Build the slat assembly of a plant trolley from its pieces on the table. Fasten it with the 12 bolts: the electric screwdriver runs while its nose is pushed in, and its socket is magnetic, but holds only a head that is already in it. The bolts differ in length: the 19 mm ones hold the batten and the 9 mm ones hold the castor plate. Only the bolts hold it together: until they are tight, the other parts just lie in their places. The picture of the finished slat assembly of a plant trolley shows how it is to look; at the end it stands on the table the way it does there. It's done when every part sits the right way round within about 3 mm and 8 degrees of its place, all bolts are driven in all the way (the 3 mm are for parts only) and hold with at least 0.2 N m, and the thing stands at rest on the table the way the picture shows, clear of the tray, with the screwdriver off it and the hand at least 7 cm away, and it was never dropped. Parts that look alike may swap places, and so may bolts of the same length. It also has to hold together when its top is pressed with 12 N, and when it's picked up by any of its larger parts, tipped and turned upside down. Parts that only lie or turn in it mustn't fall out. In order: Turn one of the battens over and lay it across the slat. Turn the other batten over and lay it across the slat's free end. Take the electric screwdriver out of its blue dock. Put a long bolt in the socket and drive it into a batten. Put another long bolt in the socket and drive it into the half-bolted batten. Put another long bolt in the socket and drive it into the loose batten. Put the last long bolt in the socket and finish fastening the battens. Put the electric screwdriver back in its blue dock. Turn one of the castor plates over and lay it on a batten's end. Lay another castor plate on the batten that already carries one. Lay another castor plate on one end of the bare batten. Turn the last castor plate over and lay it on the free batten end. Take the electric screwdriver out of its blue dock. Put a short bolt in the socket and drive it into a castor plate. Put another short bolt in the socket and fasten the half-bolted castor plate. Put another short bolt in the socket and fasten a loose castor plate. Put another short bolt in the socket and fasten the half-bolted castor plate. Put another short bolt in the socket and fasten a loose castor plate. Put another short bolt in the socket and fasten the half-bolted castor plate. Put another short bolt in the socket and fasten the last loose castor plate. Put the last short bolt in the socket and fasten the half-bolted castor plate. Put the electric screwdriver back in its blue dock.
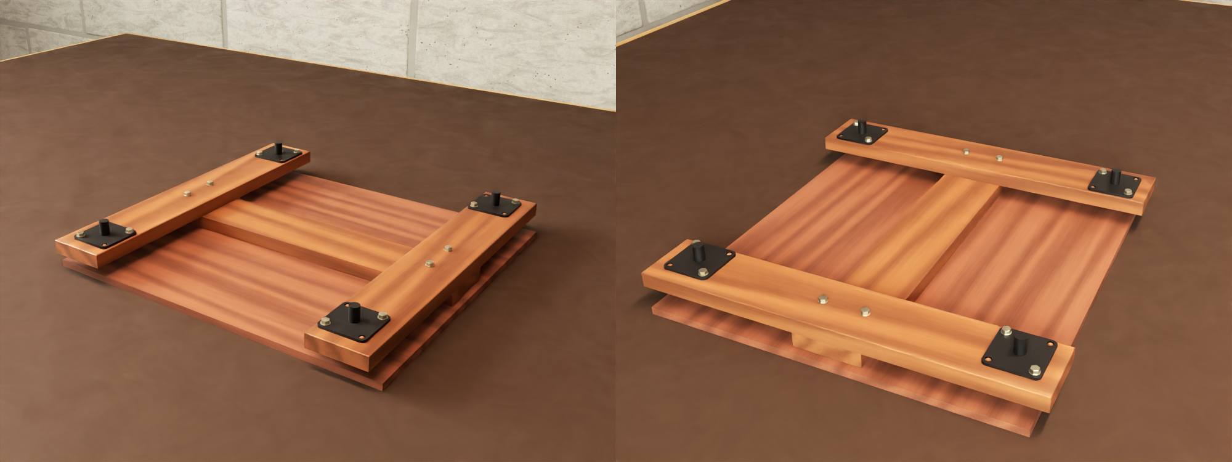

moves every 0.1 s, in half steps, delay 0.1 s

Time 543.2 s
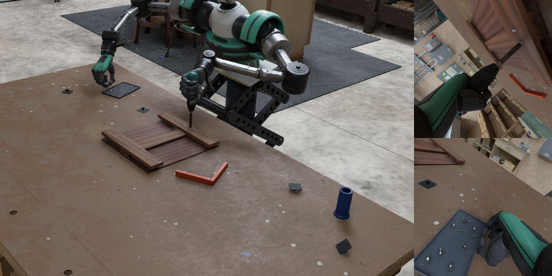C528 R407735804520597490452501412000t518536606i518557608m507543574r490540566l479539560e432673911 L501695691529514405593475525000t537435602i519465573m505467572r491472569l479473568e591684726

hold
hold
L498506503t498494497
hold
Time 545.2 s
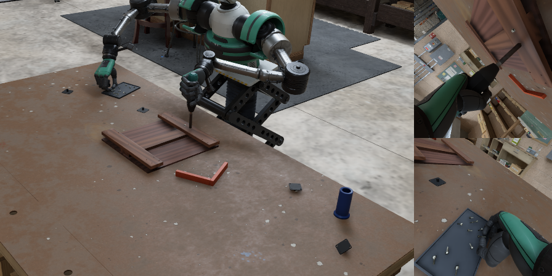C528 R411739802521597491459501409000t518536606i519558607m507543574r490540566l479539560e431675908 L502695691529514405593475525000t537435602i520465573m505467572r491472569l479473568e591685727

Lm500491483
Ri499501501 Lt496493495
Rt500502501i500499501 L497506501
R500506500t499504501i500496501
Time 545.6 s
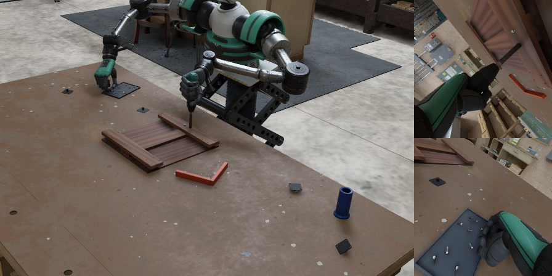C528 R411739802521597491459501409000t518536606i519558607m507543574r490540566l479539560e431675908 L502695691529514405593475525000t537435602i520465573m505467572r491472569l479473568e591685727

R502506501
Ri501496500 L496506502
Rt500502500i500496500
Rt500503500 Lt497494497
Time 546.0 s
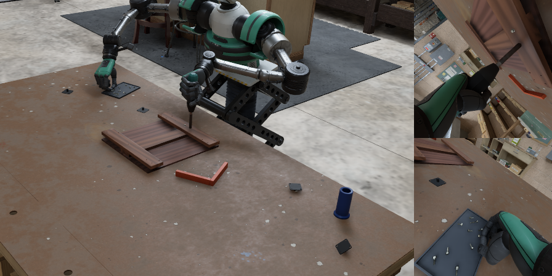C528 R411739802521597491459501409000t517540606i519554608m507543574r490540566l479539560e431675909 L501696691529514405593475525000t537434601i520465573m505467572r491472569l479473568e591685726

Rt501499500i500499500 L499506502
Rt501502498i501497498m500500498r500500497l500500498
Rm500500497 Li501492480
Rt500503499m500500497r500500497l500500497 L496506502
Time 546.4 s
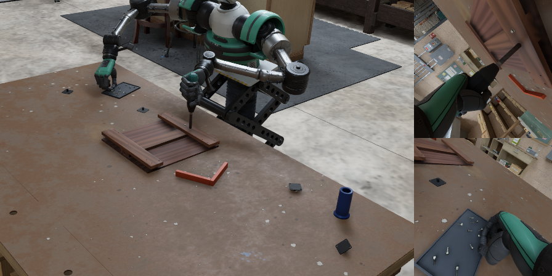C528 R411739802521597491459500409000t518540606i519553607m507543573r490540566l479539559e431675909 L502696691529514405593475525000t537435601i520465573m505467572r491472569l479473568e591685727

Rm500500497r500500497
Rm500500497r500500497l501500498
Rm500500497r500500497l501501498
Rm500500497r500500497l500501498 L499506502i502492480
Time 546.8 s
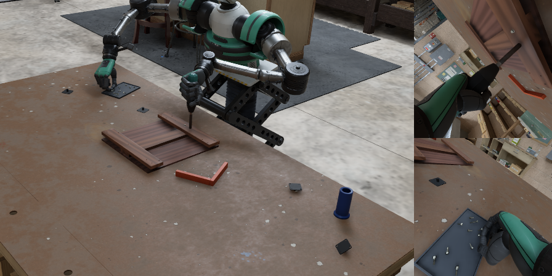C528 R411739802521597491459501409000t518540605i520553607m507544569r490540561l479539556e431675909 L501696691529514405593475525000t537435602i519465573m505467572r491472569l479473568e591685727

Rm500500497r500501498l500500498
Rr500501498l500501498
Rm500501498 L498506503
Rr500501499l500501499
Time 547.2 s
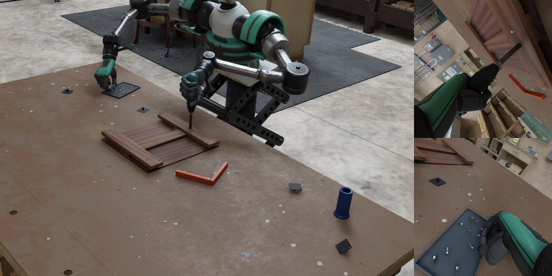C528 R411739802521597491459501409000t518540605i520553607m507544566r490541559l479540553e431675909 L502696691529514405593475525000t537435602i519465573m505467572r491472569l479473568e591685727

L496508502
Rr499501499
Lm500491482
hold
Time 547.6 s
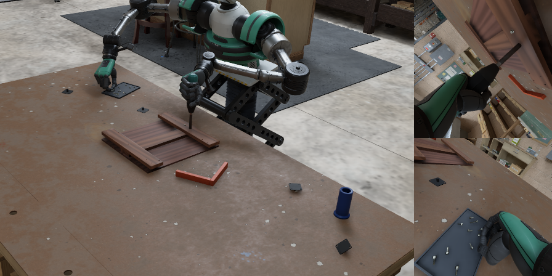C528 R411739802521597491459501409000t518540605i520553607m507545564r490542558l479541552e431675909 L501696691529514405593475525000t537435602i519465573m505467572r491472569l479473568e591685727

Rr500501500
hold
hold
hold
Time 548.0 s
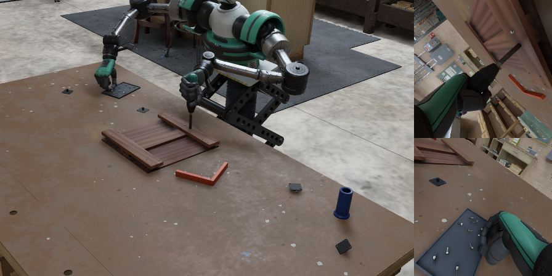C528 R411739802521597491459501409000t518540605i520553607m507545564r490542557l479541552e431675909 L501696691530514405593475526000t537435602i519465573m505467572r491472569l479473568e591685727

L499508502
hold
hold
hold
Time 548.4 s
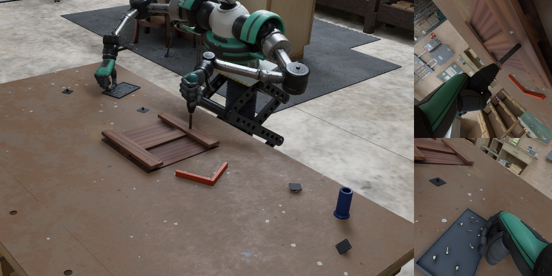C528 R411739802521597491459500409000t518540605i520553607m507545564r490543557l479541552e431675909 L501696691529514405593475525000t537435602i519465573m505467572r491472569l479473568e591685727

L498506503500500500500
hold
hold
Le498550515
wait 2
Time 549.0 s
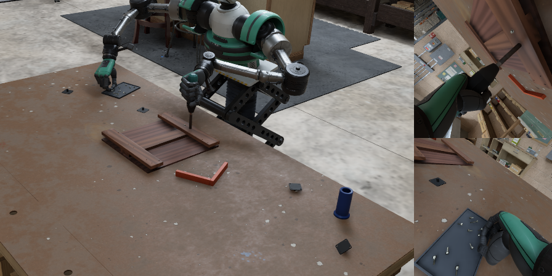C528 R411739802521597491459501409000t518540605i520553607m507545564r490543557l479541552e431675909 L501696691529513405593475526000t537435602i519465573m505467572r491472569l479473568e591688727

Li503492480
hold
R500504500 L497506501
R500498500 L497504498503500499500t498493496
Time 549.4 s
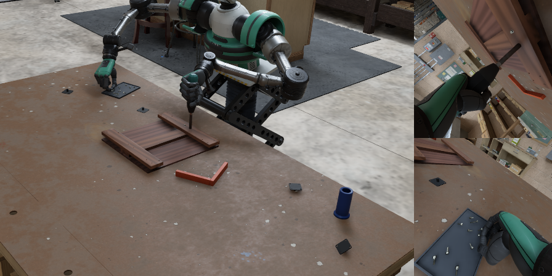C528 R411739802521597491459501409000t518540605i520553607m507545564r490543557l479541552e431675909 L502696691529514405593475526000t537435602i520465573m505467572r491472569l479473568e591691728

R502488501 L497504493507500500500
R500476500i500496498 L496502491508500498500
R500468500 L495502490508500498500i502492480
R500468500 L496506488512500500500
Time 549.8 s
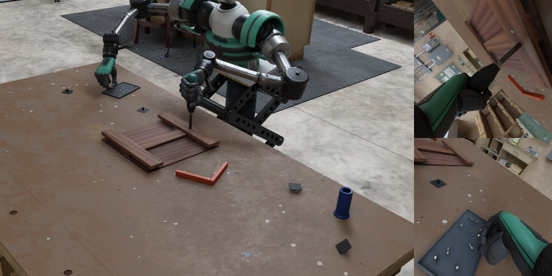C528 R411736802521597492459501409000t517540606i519553608m507545564r490543557l479541552e431674909 L501696690530517406593473525000t538435602i520465573m505467572r491472569l479473568e591691728

R500472500 L496508484514500499500
R498482499 L495506481515500498500
L494504483517500499500
L495506481517500499500
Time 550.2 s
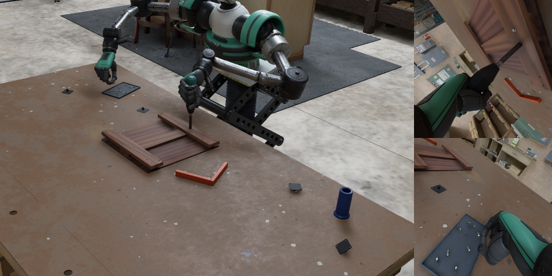C528 R411731802521597492459501409000t517540606i519553608m507545564r490543557l479541552e431673910 L501697686530525408593469522000t538435602i520465573m505467572r491472569l479473568e589690728

L497506482517500499500
L497508482517500499500
L495506481516500500500
L496504484516500500500
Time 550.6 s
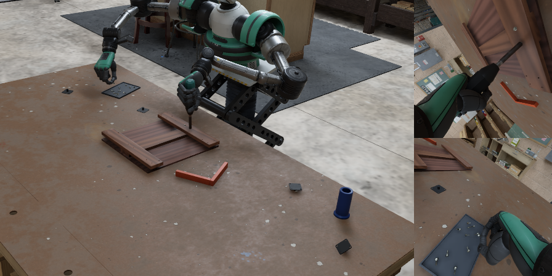C528 R411731802521597492459501409000t517540606i519553608m507545564r490543557l479541552e431673910 L500700683530535411592465518000t538435602i520465573m506467572r491472569l479473568e588690727

L497502486514498499500
L498498487514498499500
R501500503 L498496487514500499500t496493496
L500492488512500500500
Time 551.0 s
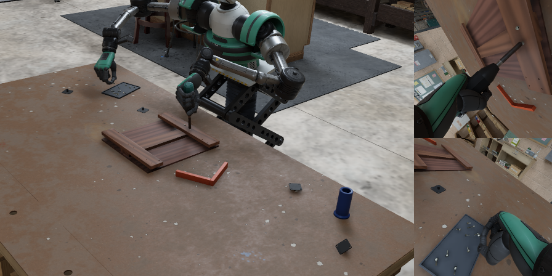C528 R411731802521597492459501409000t517540606i519553608m507545564r490543557l479541552e431673910 L499701680531543415592462515000t538435602i520465573m506467572r491472569l479473568e586690727

L499488490512500500500i501492480
hold
L500494500
hold
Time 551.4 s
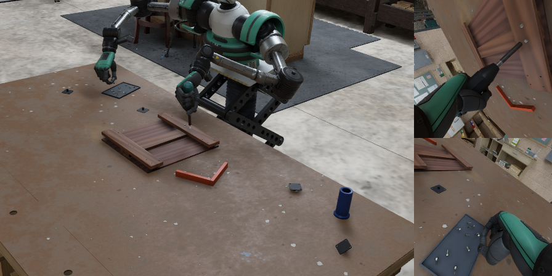C528 R411731802521597492459501409000t517540606i519553608m507545564r490543557l479541552e431673910 L499700677531549419591461511000t537435602i519465573m506467572r491472569l479472568e584689726

hold
hold
hold
hold
hold
hold
hold
hold
hold
hold
hold
Li502492480
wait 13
Lr498487479
hold
hold
hold
hold
hold
Lt497494496
hold
hold
hold
hold
hold
R502498497499502497500t500502499 L497484505503500502500
R505496491502504492500 L488466512505502503500
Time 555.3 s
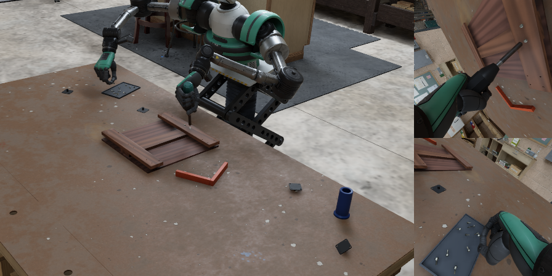C528 R411731802521597492459501409000t517540606i519553608m507545564r490543557l479541552e431673910 L499700677531549419591461511000t537434601i519465573m506467572r491472569l479472568e584689726

R509494485503508488500 L467466524511504509500
R512490479503510483500 L440486541519508516500
R516490477502512480500 L422502551523512523500
R517490475502512480500 L415508556525512524500
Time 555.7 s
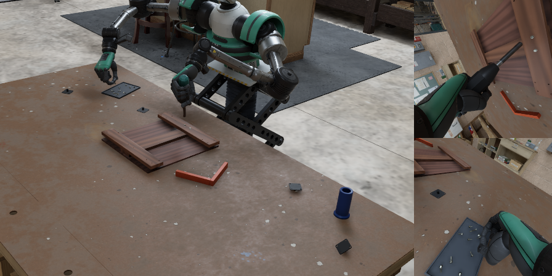C528 R413730799529595492455506411000t517540606i519553608m507545564r490543557l479541552e430673907 L492696682526556421594466506000t537434601i519465573m506467572r491472569l479472568e578690725

R520490475504512481500 L417508557525512524500
R517488475504512481500 L420508559525514524500
R516488477502512480500 L420510559526514527500t498494497
R516488477502512480500 L418512556526512527500
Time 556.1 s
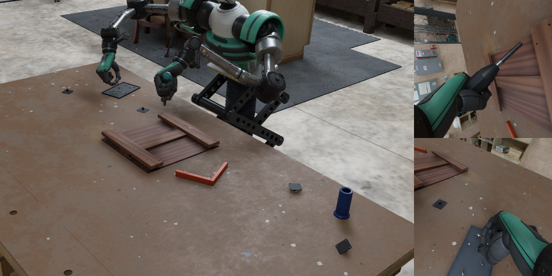C528 R417728794542591492449516415000t517540606i519553608m507545564r490543557l479541552e428674901 L474699694508572431598482493000t537434601i519465573m506467572r491472569l479472568e567695727

R517490475505512480500e492494474 L418512556525512524500
R516490473504512481500 L418512558525514524500
R517490475504512481500 L419510557524514526500r499487479
R518490478502512480500 L422508551522512525500
